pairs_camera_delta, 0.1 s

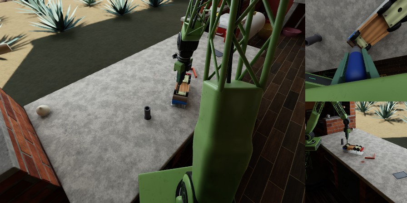R 171 -129 838, 0 69 73, 70 -52 49, 32. Base. Head -8 48. Camera 739, 0 -67 -74

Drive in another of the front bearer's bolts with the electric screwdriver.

position x=+1 y=+2 z=+4 rotation rx=+0.5 ry=+0.5 rz=-0.5 grip=-32 | base forward=+0 left=+0 turn_left=+0.0 | head pan=+0.1 tilt=+0.0
